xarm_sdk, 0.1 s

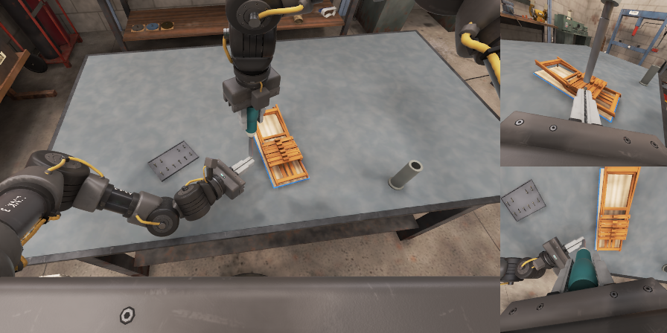R 511 -4 258, 1 0 -100, 51 -86 0, 35. L 504 3 82, 70 -69 -18, -70 -71 0, 2. Base. Head 0 58. Camera 119 0 675, 53 0 -85, 0 -100 0
right.set_servo_cartesian([510.7, -3.7, 257.7, 179.9, -0.7, 30.3])
right.set_gripper_position(267)
left.set_servo_cartesian([504.2, 2.6, 82.4, 179.2, -79.6, -44.1])
left.set_gripper_position(13)
base.move(0.0, 0.0, 0.0)
head.move(-0.1, 58.0)

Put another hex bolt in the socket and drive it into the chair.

right.set_servo_cartesian([510.5, -3.7, 258.6, 179.9, -0.7, 30.3])
right.set_gripper_position(0)
left.set_servo_cartesian([504.4, 4.8, 88.6, 179.3, -79.6, -44.1])
left.set_gripper_position(0)
